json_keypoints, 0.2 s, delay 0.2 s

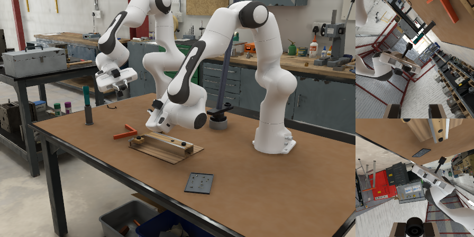R 484 -209 285, 23 91 -36, -92 32 23, 21. L 481 8 230, 0 -100 0, 71 0 -71, 34. Camera 1456 1134 686, -67 -67 -33, -70 71 -1
{"right": {"points": [456.7, -317.9, 328.1, 502.5, -215.7, 280.5, 465.3, -202.7, 290.1]}, "left": {"points": [481.2, 127.9, 229.9, 500.0, 7.8, 211.1, 461.8, 8.0, 249.0]}}

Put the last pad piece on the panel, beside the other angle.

{"right": {"points": [474.9, -233.9, 300.4, 496.6, -117.5, 274.7, 468.9, -113.0, 293.9]}, "left": {"points": [481.1, 127.9, 229.5, 499.9, 7.8, 210.8, 461.7, 8.0, 248.7]}}
